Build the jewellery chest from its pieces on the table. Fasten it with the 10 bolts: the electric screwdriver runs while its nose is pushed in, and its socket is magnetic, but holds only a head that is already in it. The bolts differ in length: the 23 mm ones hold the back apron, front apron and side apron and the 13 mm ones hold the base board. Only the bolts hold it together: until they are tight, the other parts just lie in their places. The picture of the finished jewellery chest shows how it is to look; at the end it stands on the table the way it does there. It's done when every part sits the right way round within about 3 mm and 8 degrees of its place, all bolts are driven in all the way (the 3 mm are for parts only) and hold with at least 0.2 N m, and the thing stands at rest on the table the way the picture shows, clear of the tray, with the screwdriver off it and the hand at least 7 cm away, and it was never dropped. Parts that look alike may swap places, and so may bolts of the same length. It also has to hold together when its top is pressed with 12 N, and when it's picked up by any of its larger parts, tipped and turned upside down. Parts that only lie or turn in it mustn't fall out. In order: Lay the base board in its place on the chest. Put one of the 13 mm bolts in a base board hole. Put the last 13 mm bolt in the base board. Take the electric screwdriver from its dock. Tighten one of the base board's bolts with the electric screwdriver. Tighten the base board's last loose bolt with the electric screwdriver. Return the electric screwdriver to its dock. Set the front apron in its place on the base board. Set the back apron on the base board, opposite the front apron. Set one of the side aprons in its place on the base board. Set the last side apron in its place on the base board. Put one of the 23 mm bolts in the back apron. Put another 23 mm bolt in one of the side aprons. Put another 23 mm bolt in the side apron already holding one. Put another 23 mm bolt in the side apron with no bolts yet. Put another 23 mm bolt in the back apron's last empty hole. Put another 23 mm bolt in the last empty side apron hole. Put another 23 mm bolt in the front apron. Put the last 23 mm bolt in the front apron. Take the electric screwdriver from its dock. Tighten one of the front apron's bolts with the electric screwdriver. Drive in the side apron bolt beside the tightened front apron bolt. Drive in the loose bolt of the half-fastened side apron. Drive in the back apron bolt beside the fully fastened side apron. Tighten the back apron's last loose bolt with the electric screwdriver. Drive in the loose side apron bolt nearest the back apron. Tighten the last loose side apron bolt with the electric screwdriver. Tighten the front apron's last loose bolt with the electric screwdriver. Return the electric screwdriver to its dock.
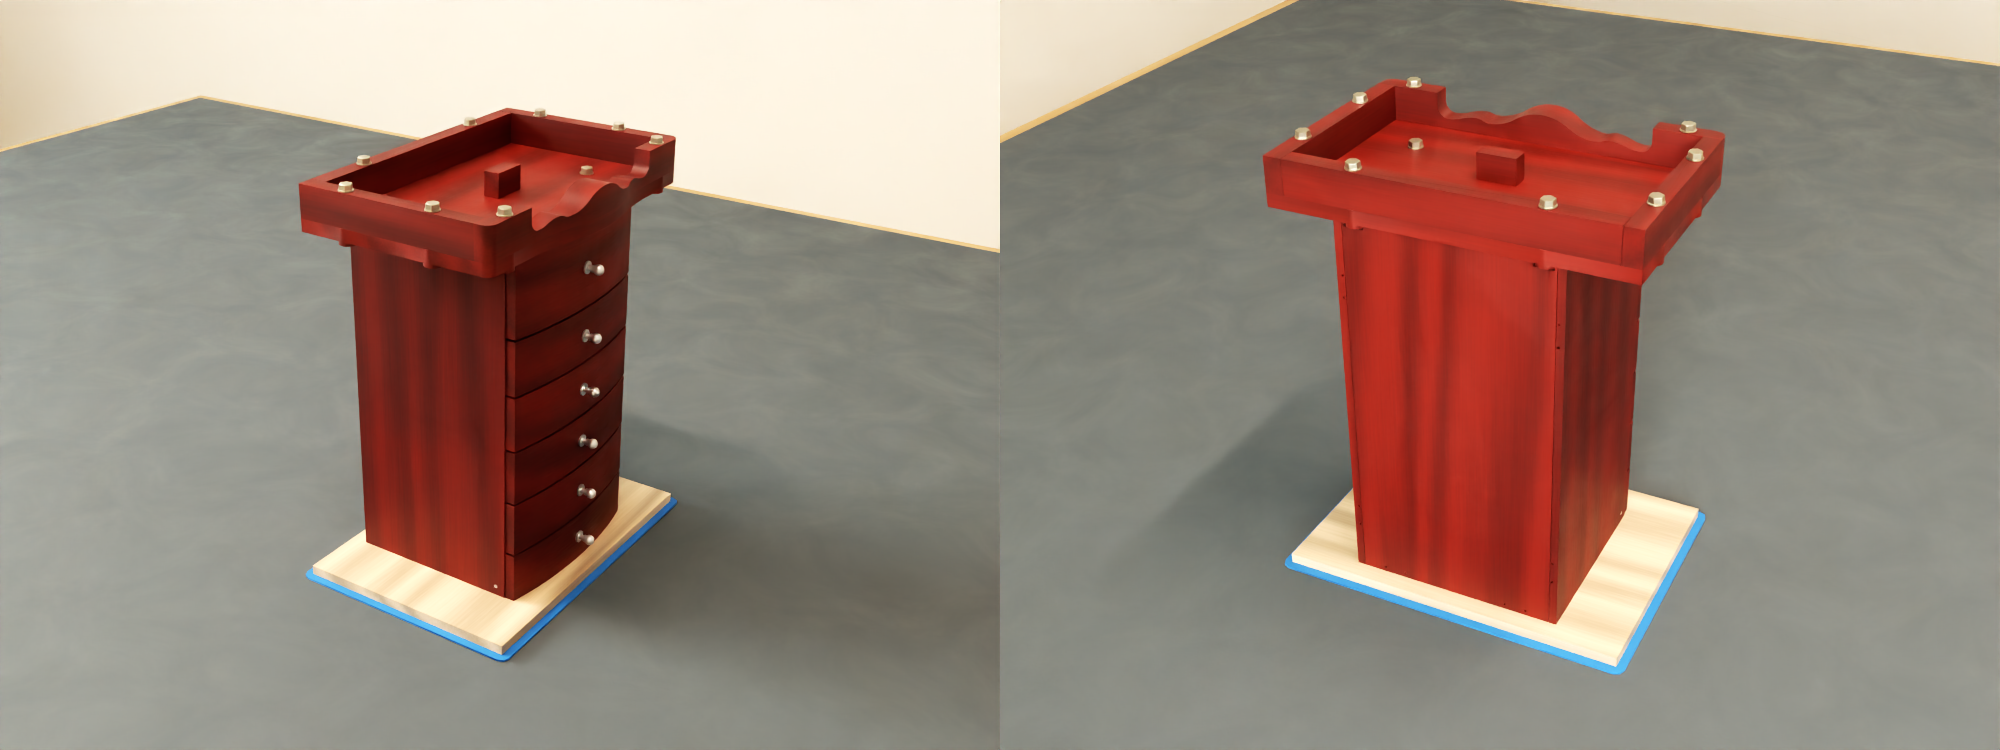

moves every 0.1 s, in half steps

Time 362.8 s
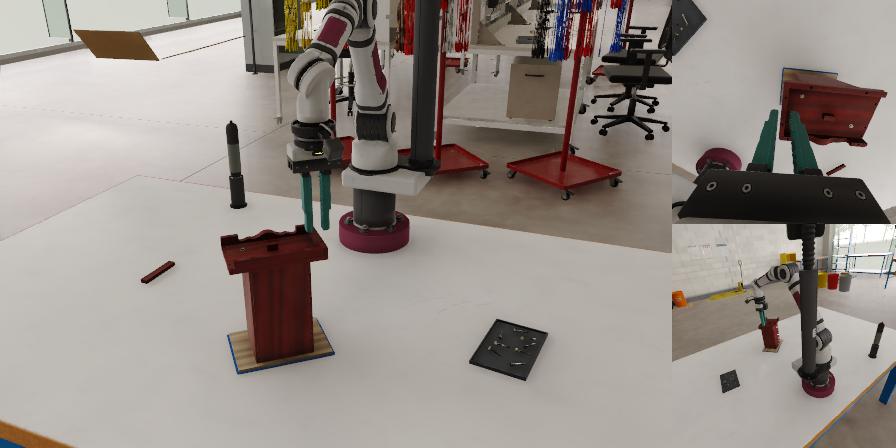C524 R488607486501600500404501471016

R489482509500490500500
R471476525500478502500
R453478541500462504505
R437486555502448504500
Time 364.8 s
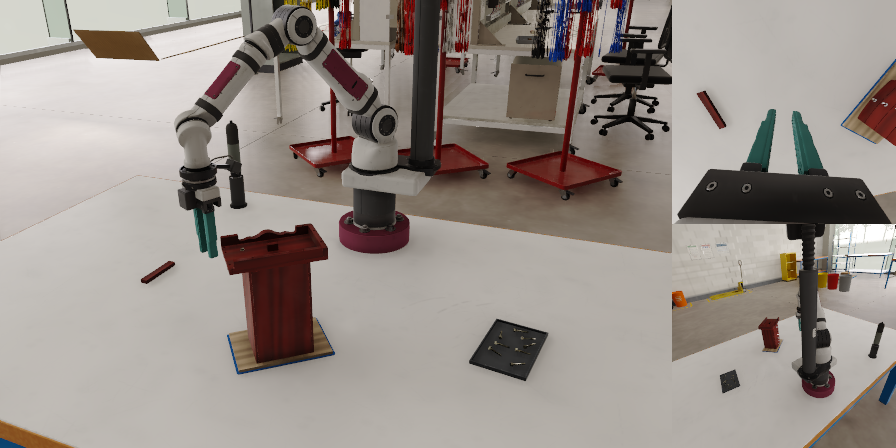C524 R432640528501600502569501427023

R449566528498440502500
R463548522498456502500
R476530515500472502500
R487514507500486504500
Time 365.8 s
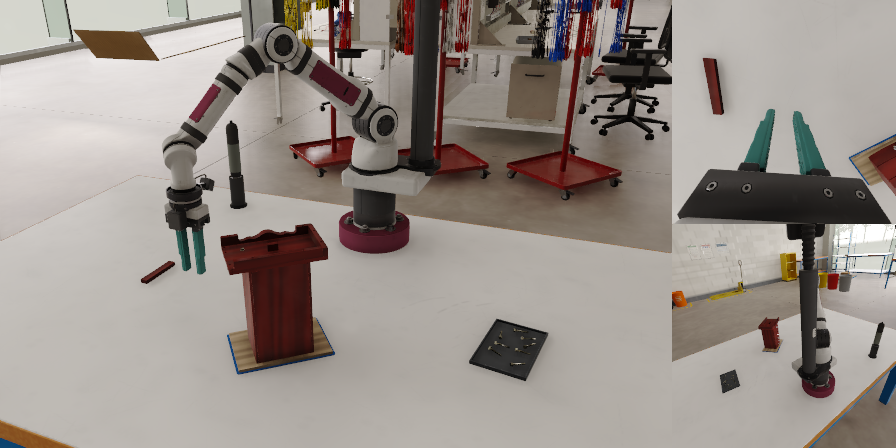C524 R423651533499600500589501455026

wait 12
R496500502
R483500506
R464502512500500498504
R441504520
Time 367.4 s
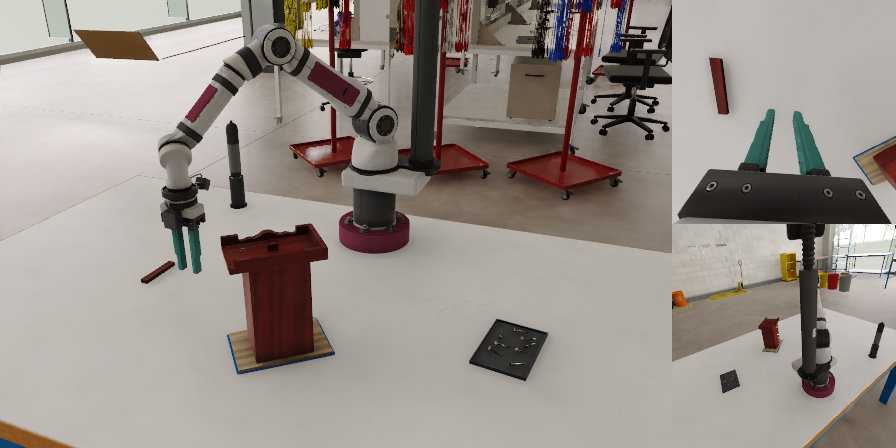C524 R420651534500600500589500455027

R425506524502500500500
R419508525
R421512525
R429516522500498502500
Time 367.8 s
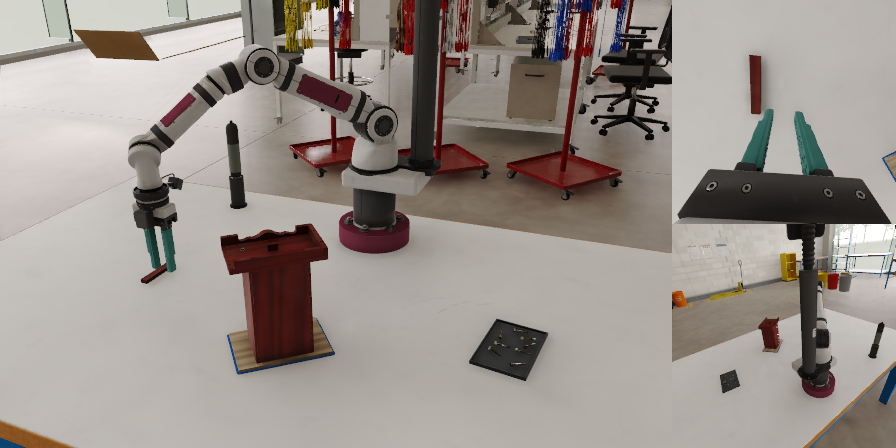C524 R404652539501600501589500455030

R442520518
R458522513500500502503
R473526511
R487530505
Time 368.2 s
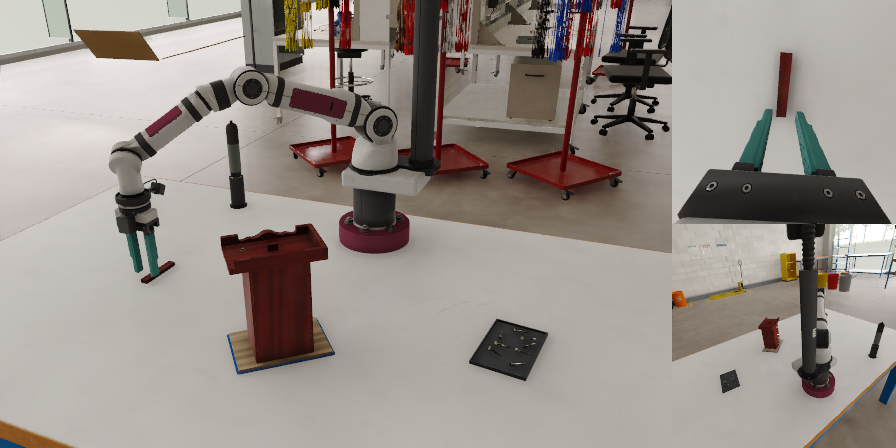C524 R395657542501600501590500456033

R496528500498500502496
R498518498
R500510500500500502500
hold
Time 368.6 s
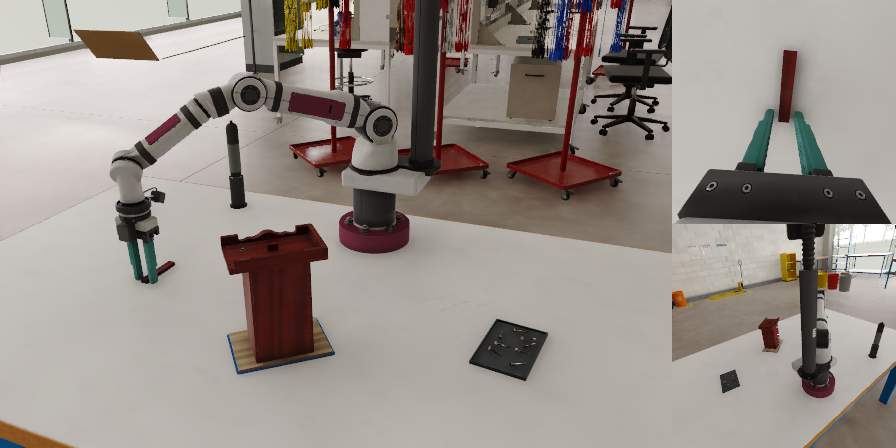C524 R395661542500600501590500455029

hold
hold
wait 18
R500502500500500500471
hold
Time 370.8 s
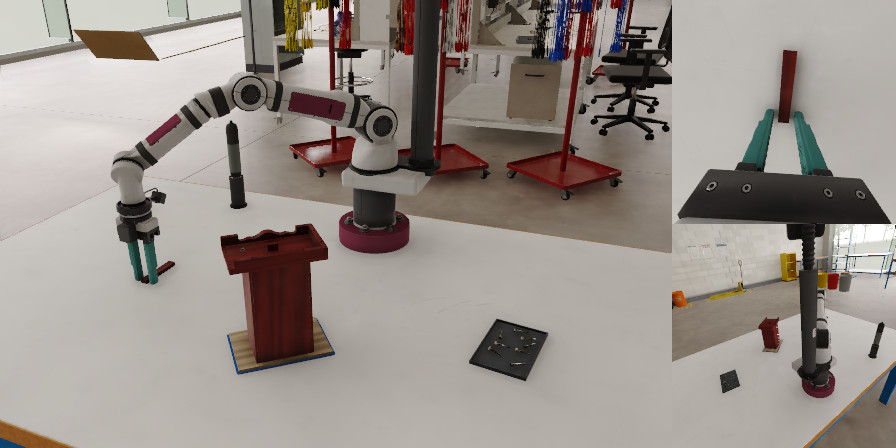C524 R395661542499600501590501456025

R500500500
hold
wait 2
R500498500
R500492500
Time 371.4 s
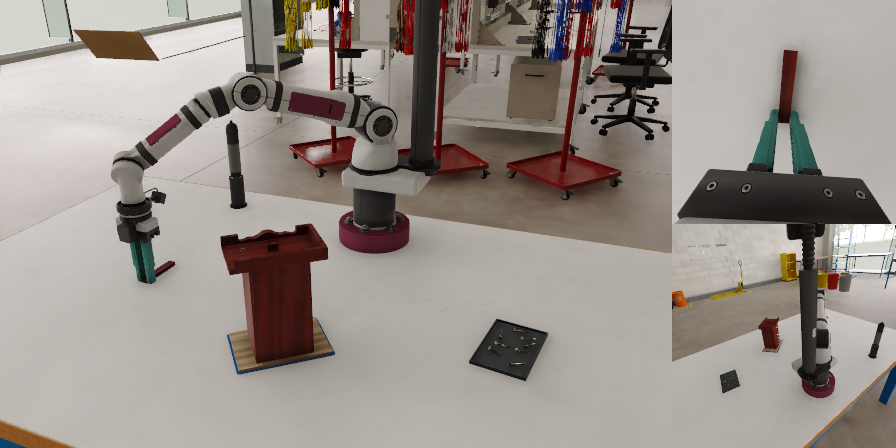C524 R395661542499600501590501456015

R500484500
R500474500
R500470500
R500474500
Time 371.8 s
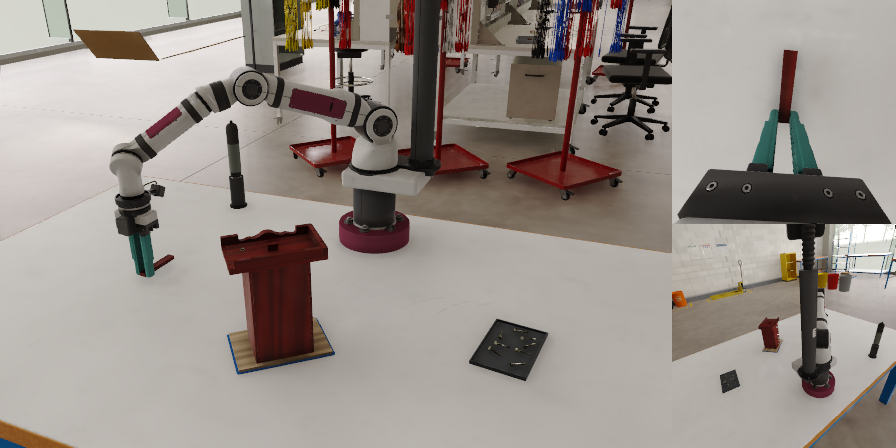C524 R395657542499600501590501456015

R500482500
hold
hold
hold
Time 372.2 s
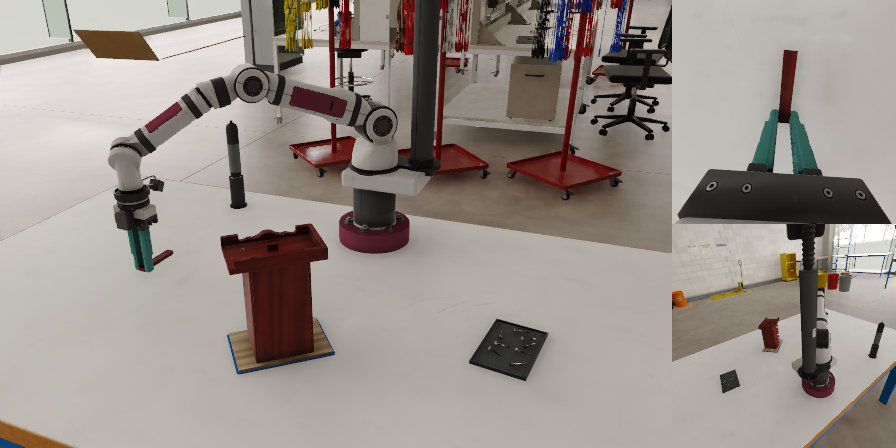C524 R395654542499600501590501456015

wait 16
R502496500
R502486496498500498500
R507470489495504493500
R521450472486508484500
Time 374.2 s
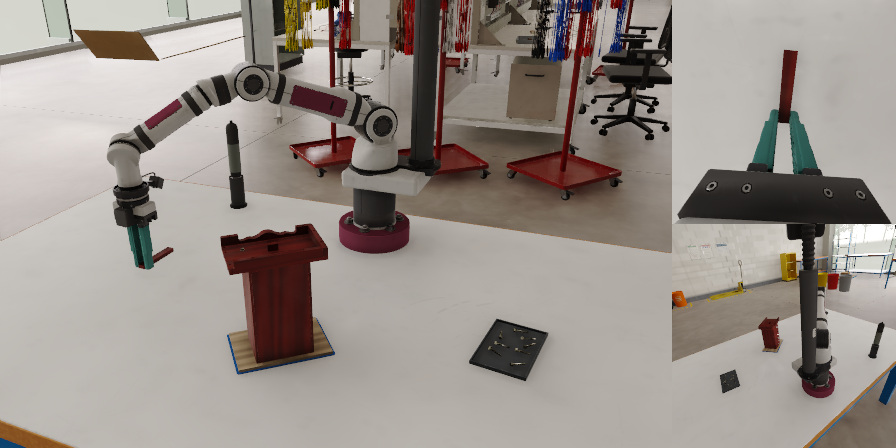C524 R395651541501600499589499455015

R537434454479514475500
R549426437470516466500
R557424426464518458500
R559422420461518453500
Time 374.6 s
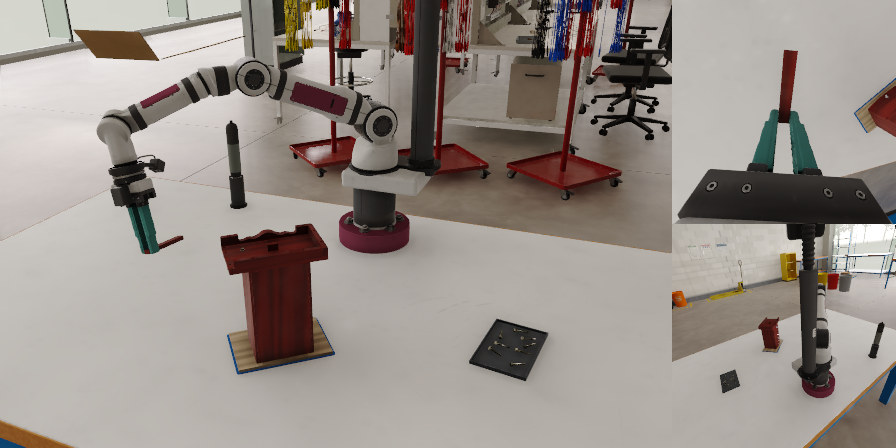C524 R404637530520596480581472448015

R561422418461518451500
R561422418461518451500
R561424418462516447500
R564426417462512445500
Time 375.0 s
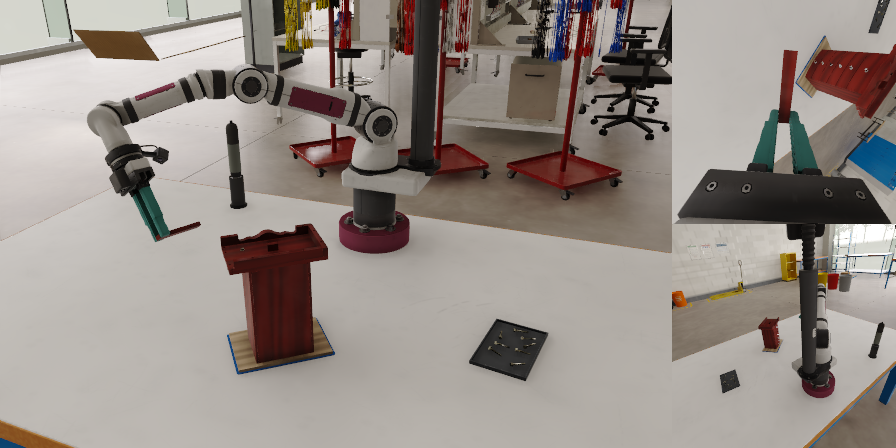C524 R416621513545576454559436451015

R566430415462510443500
R564436413464508442500
R564442413466504442500
R564454413469500450500
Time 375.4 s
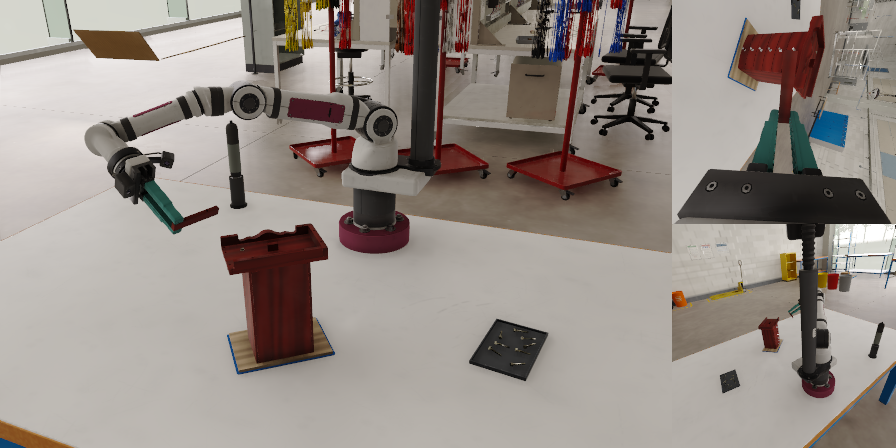C524 R430608496566542437526409467015

R562466414470498458500
R558480416473498469500
R555488422474498477500
R550496429475500485500
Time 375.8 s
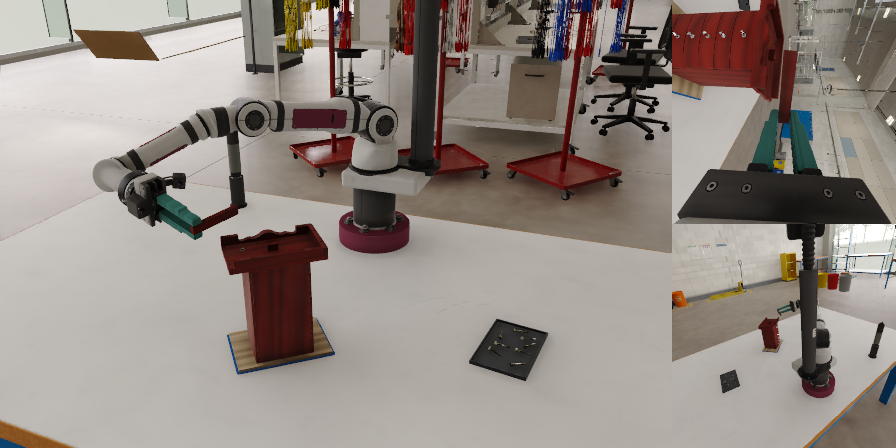C524 R442603479574513434505401485015

R545504437479500492500
R536510450482502496500
R526518465488502499500
R514530481494502499500
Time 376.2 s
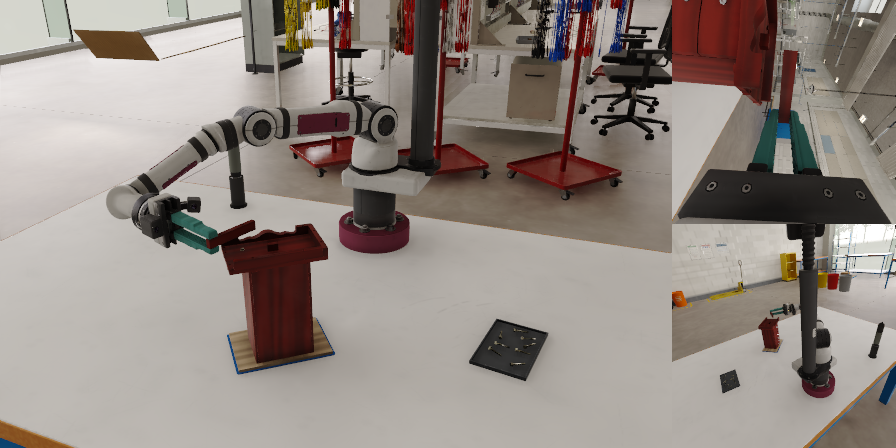C524 R449605469574502433500400498015

R507534491
R500528498498500500500
R500518500
R500510500
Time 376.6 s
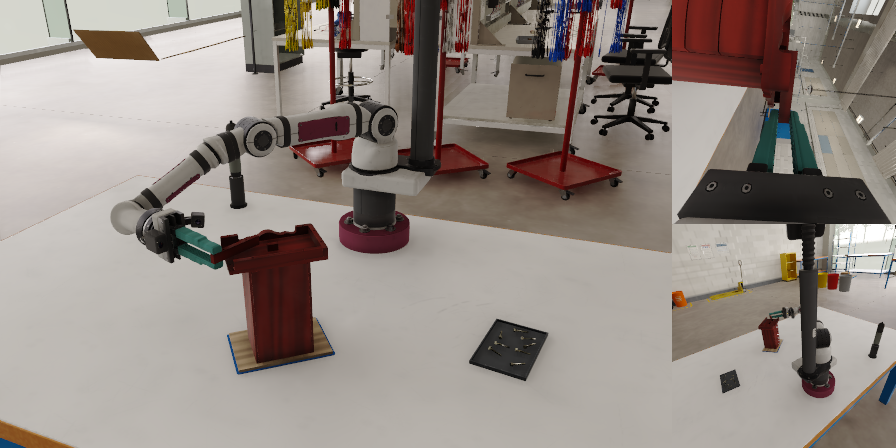C524 R450610468574500433500400499015

hold
hold
hold
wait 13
R500504500
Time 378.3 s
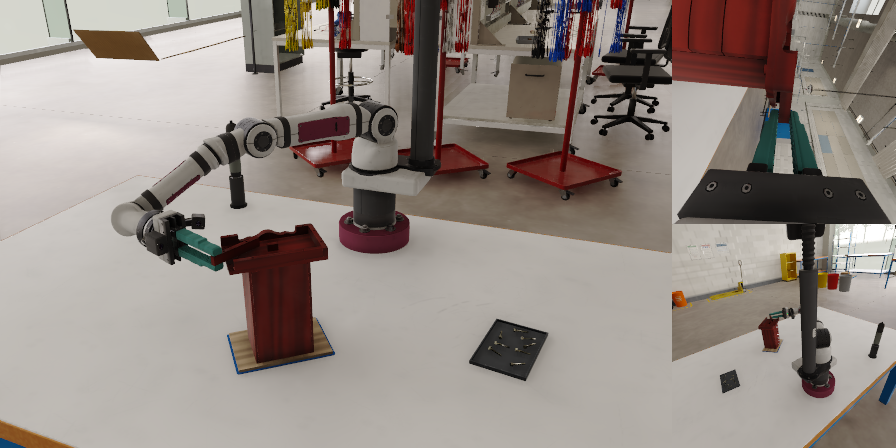C524 R450611468574501433500400499015

R500506500502500500500
R498508502
R498506502502500500514
R500504500500500500511
